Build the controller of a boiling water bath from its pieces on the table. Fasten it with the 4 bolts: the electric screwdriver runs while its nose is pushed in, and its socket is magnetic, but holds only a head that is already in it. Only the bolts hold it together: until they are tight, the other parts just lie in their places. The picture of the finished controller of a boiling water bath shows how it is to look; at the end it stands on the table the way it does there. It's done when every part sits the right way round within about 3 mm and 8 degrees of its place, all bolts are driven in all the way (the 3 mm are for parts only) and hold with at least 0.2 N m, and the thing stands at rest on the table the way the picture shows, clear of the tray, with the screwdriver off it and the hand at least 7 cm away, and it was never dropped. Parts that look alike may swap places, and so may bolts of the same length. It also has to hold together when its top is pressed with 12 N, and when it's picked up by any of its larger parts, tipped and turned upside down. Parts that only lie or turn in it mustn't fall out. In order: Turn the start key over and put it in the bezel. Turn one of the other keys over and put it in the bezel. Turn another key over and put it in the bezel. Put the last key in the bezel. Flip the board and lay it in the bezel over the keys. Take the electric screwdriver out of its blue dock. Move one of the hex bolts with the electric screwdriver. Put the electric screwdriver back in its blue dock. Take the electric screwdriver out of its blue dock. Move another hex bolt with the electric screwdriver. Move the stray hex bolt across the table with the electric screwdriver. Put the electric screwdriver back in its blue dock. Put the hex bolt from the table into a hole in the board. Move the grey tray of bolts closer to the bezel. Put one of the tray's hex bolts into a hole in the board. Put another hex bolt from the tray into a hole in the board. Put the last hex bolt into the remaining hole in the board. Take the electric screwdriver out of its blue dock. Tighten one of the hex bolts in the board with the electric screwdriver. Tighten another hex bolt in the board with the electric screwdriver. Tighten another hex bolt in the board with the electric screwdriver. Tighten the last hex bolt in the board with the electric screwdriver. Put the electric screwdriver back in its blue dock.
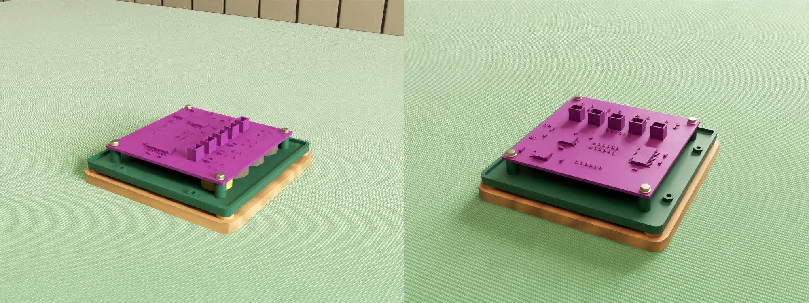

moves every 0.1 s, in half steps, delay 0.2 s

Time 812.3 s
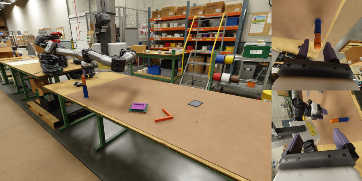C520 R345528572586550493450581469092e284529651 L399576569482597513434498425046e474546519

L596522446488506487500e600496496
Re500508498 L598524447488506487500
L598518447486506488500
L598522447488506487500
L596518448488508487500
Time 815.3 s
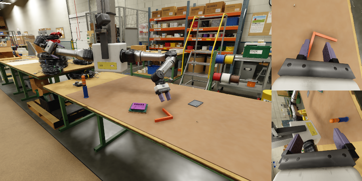C520 R345528572586550494450581469092e284530651 L559606482528575440410499457043e577545581

L592518446485506492500
L592520444485506492503
L592518444485506494500
L592520446483508494500
L586524447483508492494e478516452
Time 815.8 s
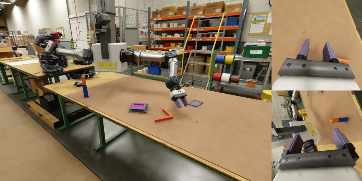C520 R345528572586550494450581469092e284530651 L583610469529565430408500462046e576547576

L566538460489504493500
L539548473494502497500
L515554488496502500504
L501542496
L498524498500500500500
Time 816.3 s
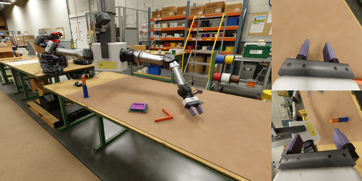C520 R345528572586551494450581469092e284529651 L598620460528557423406501466040e570553565

L498508498
hold
hold
hold
hold
hold
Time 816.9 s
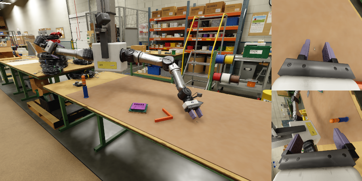C520 R345528572586550494450581469092e284529651 L598623460528558423406501466040e569555564

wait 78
L500500500500500500486
L502506500500496500500
L504516498500488500474
L504522498500484500500
L504522500500486500500
L504516500500490500500
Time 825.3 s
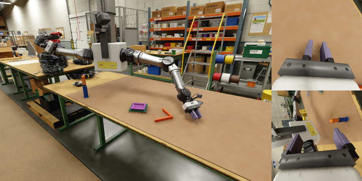C520 R345528572586550494450581469092e284529651 L599626460534558425409500459016e567557563

hold
hold
hold
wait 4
L500504500
L498508500500500500486
